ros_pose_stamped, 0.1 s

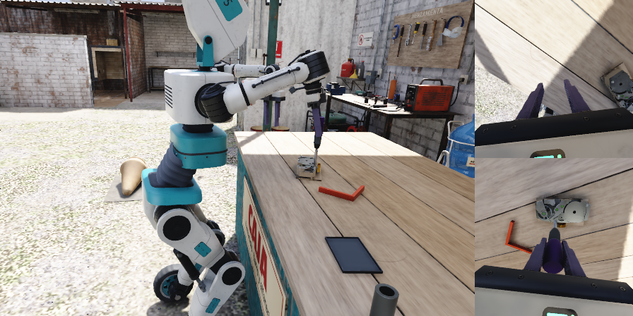R 536 -101 189, 19 -15 -97, 65 76 0, 36. L 483 234 163, 5 0 -100, 47 -88 3, 50. Base. Camera -241 -1159 479, 34 89 -31, 94 -35 3
right_pose: {position: {x: 0.5356, y: -0.1013, z: 0.1885}, orientation: {x: 0.343, y: 0.931, z: -0.040, w: 0.114}}
right_gripper: {position: 0.0358}
left_pose: {position: {x: 0.4832, y: 0.2344, z: 0.1628}, orientation: {x: 0.969, y: 0.244, z: 0.026, w: 0.008}}
left_gripper: {position: 0.0499}
base: {forward: 0.0000, left: 0.0000, turn_left: 0.000}

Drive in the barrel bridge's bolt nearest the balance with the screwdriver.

right_pose: {position: {x: 0.5355, y: -0.1015, z: 0.1840}, orientation: {x: 0.343, y: 0.931, z: -0.042, w: 0.113}}
right_gripper: {position: 0.0258}
left_pose: {position: {x: 0.4837, y: 0.2344, z: 0.1625}, orientation: {x: 0.969, y: 0.244, z: 0.026, w: 0.008}}
base: {forward: 0.0000, left: -0.0001, turn_left: 0.000}
